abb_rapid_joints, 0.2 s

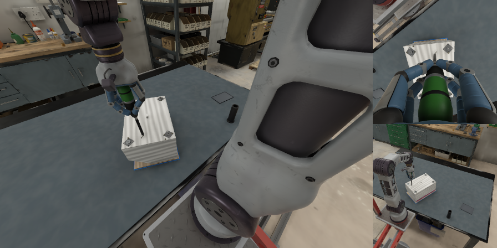R joints -10 -4 122 -1 63 -50, 654 61 308, 0 -1 -100, 49 87 -1, 4, tips 19 -10 145, 18 10 145, -18 12 145, -18 -11 145. Torso joints 353. Base. Camera 293 138 566, 53 -45 -72, -65 -76 0
MoveAbsJ [-10.3,-4.3,122.0,-1.0,62.6,-49.8], vmax, fine, tool0;
g_MoveTo 4.1;
Set_thumb [18.5,-9.9,144.9];
Set_index [18.4,10.3,144.9];
Set_middle [-18.4,11.7,145.1];
Set_ring [-18.4,-11.4,144.7];
Set_torso [352.8];
Set_base [0.0,0.0,0.0];

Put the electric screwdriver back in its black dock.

MoveAbsJ [-10.1,-4.3,121.4,-1.0,63.3,-50.1], vmax, fine, tool0;
g_MoveTo 0.0;
Set_thumb [14.6,15.1,129.9];
Set_index [24.4,-25.8,119.9];
Set_middle [-12.4,-26.3,119.1];
Set_ring [-12.4,26.6,117.7];
Set_base [0.0,-0.2,0.0];
